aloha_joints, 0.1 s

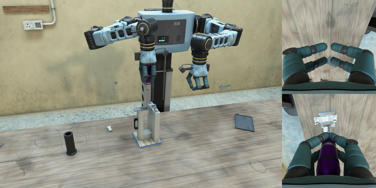R joints 84 49 -70 98 88 -105 48, 492 -226 333, 0 2 -100, 100 0 0, 0, tips 20 -6 129, 19 5 131, -19 9 129, -19 -10 130. L joints 87 8 -84 70 -95 95 -118, 519 -1 268, 0 2 -100, -100 -2 0, 6, tips 19 11 109, 19 -11 109, -19 -11 109, -19 11 109. Torso joints 754. Base. Camera 1327 -441 709, -87 19 -46, 22 98 0
[1.519, 0.141, -1.469, 1.217, -1.667, 1.661, -2.058, 0.05, 0.019, 0.011, 0.109, 0.019, -0.011, 0.109, -0.019, -0.011, 0.109, -0.019, 0.011, 0.109, 1.471, 0.859, -1.221, 1.711, 1.544, -1.837, 0.839, 0.00, 0.020, -0.006, 0.129, 0.019, 0.005, 0.131, -0.019, 0.009, 0.129, -0.019, -0.010, 0.130, 0.754, 0.000, 0.000, 0.000]

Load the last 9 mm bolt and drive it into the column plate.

[1.518, 0.142, -1.469, 1.219, -1.667, 1.661, -2.058, 0.05, 0.019, 0.011, 0.109, 0.019, -0.010, 0.109, -0.019, -0.011, 0.109, -0.019, 0.010, 0.109, 1.465, 0.861, -1.222, 1.714, 1.541, -1.831, 0.839, 0.00, 0.019, 0.001, 0.126, 0.019, -0.010, 0.123, -0.019, -0.002, 0.124, -0.019, 0.003, 0.124, 0.754, 0.000, 0.000, 0.000]
